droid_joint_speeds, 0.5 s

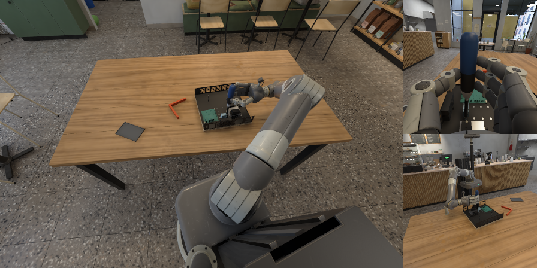R joints 62 68 19 68 -10 143 -101, 532 -262 181, 18 98 -1, 98 -18 -2, 26, tips 0 -29 175, 30 20 178, 0 20 178, -30 20 178. Torso joints 684. Base. Head -22 57. Camera 5 130 780, 51 -20 -84, -37 -93 0

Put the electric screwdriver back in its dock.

[0.06, -0.21, 0.08, 0.07, -0.02, 0.10, 0.08, 0.93, 0.000, 0.000, 0.000, 0.000, 0.000, 0.000, 0.000, 0.000, 0.000, 0.000, 0.000, 0.000, 0.000, 0.000, 0.000, 0.000, 0.00, 0.00]
